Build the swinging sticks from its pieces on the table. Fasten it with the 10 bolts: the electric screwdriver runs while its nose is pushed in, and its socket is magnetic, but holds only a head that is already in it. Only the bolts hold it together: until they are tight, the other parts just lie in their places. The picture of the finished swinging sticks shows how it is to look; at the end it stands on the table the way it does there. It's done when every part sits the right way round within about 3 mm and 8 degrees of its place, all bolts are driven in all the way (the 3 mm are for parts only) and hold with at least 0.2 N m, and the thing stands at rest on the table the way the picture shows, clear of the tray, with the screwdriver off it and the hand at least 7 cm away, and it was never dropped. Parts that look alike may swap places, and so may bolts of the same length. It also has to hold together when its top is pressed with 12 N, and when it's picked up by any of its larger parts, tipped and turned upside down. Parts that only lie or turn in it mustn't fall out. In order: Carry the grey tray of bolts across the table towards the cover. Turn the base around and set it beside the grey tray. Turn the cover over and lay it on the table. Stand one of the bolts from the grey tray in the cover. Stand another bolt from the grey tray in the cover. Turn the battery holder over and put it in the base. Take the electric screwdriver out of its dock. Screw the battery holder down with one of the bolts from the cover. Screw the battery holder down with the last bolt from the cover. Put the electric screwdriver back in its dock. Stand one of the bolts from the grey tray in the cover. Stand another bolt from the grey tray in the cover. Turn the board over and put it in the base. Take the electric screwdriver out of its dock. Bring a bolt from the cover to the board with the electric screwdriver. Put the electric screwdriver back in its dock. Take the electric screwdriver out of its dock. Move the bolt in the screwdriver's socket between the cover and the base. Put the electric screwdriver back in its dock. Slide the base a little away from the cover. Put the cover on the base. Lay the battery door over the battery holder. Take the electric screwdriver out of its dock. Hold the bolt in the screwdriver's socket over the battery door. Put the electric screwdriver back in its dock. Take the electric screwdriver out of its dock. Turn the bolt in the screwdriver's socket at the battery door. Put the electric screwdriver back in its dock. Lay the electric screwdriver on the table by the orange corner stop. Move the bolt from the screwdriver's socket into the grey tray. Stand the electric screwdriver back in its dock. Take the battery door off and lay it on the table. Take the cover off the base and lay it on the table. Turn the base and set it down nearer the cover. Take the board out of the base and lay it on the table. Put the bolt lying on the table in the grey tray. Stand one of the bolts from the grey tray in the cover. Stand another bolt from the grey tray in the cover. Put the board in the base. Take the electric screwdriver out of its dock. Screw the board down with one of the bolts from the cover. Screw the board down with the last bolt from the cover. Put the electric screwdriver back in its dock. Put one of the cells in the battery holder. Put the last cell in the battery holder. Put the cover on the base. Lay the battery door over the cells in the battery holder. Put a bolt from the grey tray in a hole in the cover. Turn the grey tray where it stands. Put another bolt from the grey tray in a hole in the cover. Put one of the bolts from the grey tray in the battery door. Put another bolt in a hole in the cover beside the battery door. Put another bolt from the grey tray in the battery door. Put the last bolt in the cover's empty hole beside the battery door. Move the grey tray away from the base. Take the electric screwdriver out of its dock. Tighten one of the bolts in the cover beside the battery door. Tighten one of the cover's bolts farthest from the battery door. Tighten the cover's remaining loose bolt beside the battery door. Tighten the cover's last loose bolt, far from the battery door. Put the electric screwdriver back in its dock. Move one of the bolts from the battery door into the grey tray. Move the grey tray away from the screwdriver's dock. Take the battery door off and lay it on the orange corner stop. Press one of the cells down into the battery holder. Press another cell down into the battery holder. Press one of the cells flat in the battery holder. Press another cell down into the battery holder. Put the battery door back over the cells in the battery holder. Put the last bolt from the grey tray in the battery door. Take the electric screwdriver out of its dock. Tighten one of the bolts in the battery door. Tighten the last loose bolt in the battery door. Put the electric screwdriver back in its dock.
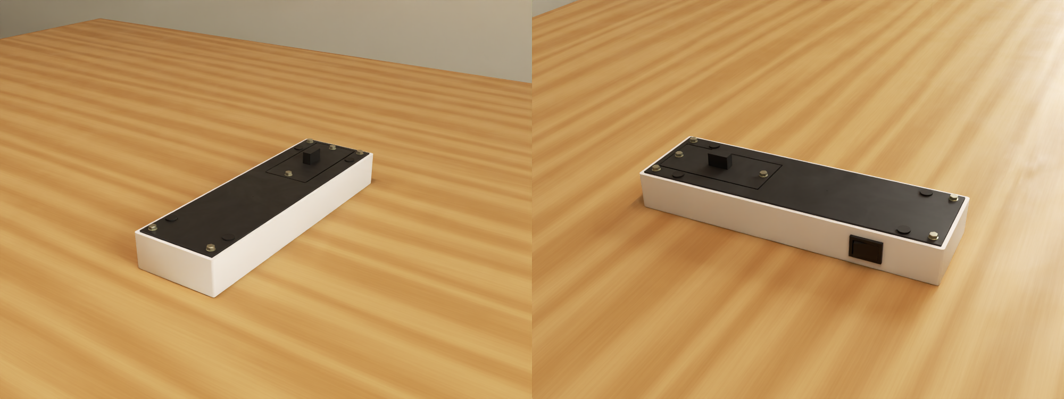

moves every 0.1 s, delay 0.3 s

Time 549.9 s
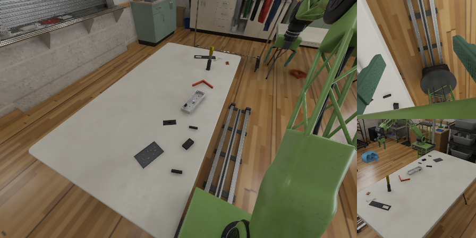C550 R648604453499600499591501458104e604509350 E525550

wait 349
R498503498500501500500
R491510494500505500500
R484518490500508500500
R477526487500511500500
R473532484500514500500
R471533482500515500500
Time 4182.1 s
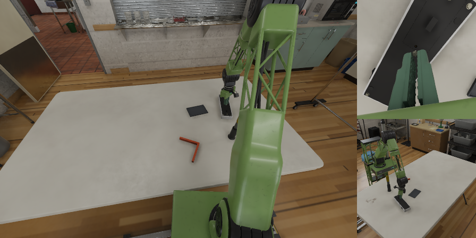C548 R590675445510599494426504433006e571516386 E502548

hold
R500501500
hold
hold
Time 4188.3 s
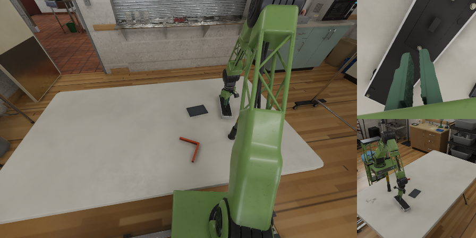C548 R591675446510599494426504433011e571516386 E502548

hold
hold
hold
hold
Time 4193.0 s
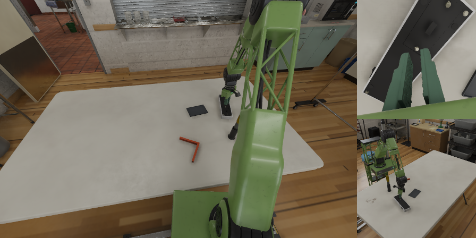C548 R590671443509599494430502429014e571512382 E502548

R495468460500474505508
R495468459500473505500
R495468459500473505503
R496468461499474505500
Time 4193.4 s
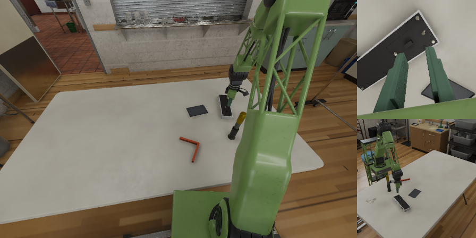C548 R588659427504600498459499409027e571498366 E502548

R497468461498474505507
R497469460498474504500
R497469458498474504506
R497470458498474505500
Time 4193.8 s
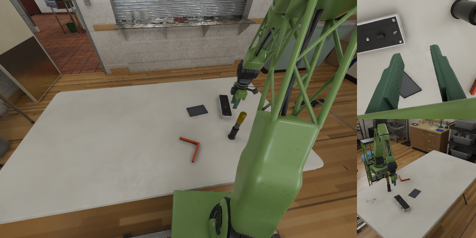C548 R586644410498600499500499400039e570485347 E502548

R497472461498475505508
R495473465498476505500
R495478472498481504500
R498485481498487503500
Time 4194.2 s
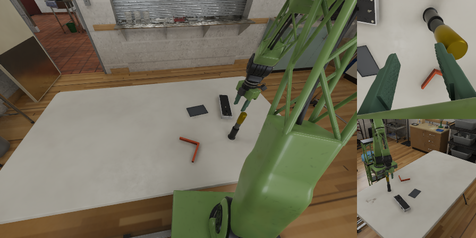C548 R585631391493600495540498408052e568475326 E502548

R500492489499492502500
R500496495500496501500
R499498497
hold
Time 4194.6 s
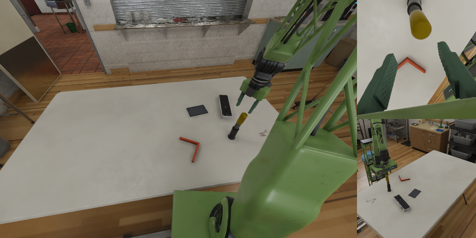C548 R583621378489599491565500424060e566469312 E502548

hold
hold
hold
hold
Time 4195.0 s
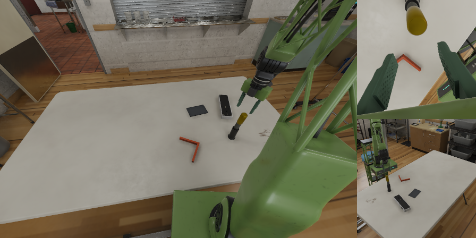C548 R583620377489599491567501426060e565469310 E502548

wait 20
R501501500
R503509501501500500500
R505520502502500501500
R507529501503500501500
R508533500503500500500
R506531501502500500500
R504527504502499500500
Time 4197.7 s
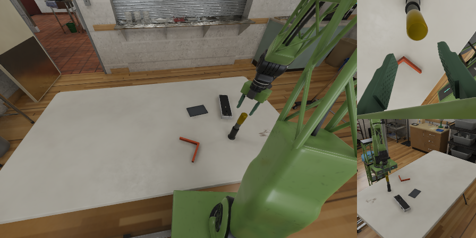C548 R584625377488599492567502426060e567470314 E502548

R502525503
R501525502
R500521502
R500515501
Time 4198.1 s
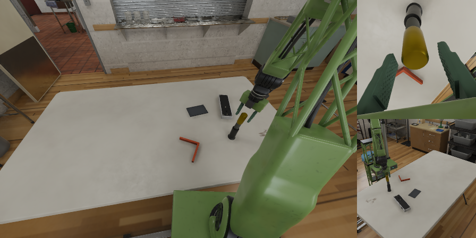C548 R587638378488599495568505427060e573475325 E502548

R499510500
R500506501
R500503501
hold
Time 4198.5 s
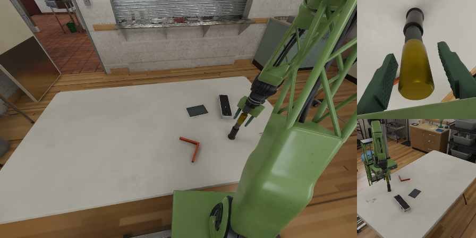C548 R587648379488599496568505427060e576479334 E502548

hold
R500499500500500500460
R500499500500500500460
R500500500500500500460
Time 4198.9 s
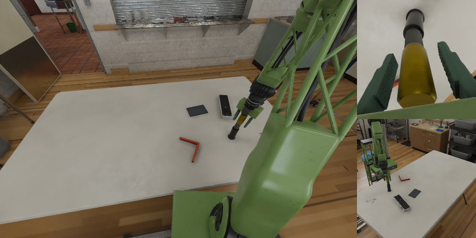C548 R587650379488599496568505427060e577480336 E502548

R500500500500500500460
R500500500500500500464
hold
hold
